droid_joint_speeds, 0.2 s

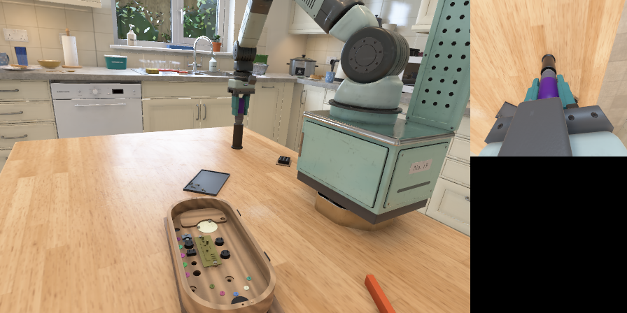R joints 72 48 -19 97 23 39 -18, 40 -541 147, 1 0 -100, -100 -7 -1, 34. Camera 606 414 370, -47 -81 -35, -87 48 7

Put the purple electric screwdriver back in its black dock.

[0.00, 0.00, 0.00, 0.00, 0.00, 0.00, 0.00, 0.34]
